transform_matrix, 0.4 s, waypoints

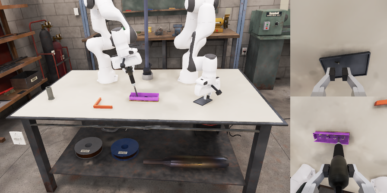R 431 -63 220, 2 21 -98, -6 -98 -21, 35. L 448 459 37, 0 0 -100, 61 -79 0, 14. Camera 1770 240 674, -89 -14 -43, -13 99 -5
right matrix: 0.998 -0.062 0.022 0.431 -0.065 -0.975 0.211 -0.063 0.008 -0.212 -0.977 0.220; gripper: 0.035
left matrix: 0.791 0.612 -0.002 0.448 0.612 -0.791 -0.002 0.459 -0.002 0.000 -1.000 0.037; gripper: 0.014

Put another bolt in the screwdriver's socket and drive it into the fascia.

right matrix: 0.998 -0.061 0.020 0.430 -0.064 -0.976 0.206 -0.061 0.007 -0.207 -0.978 0.220; gripper: 0.000
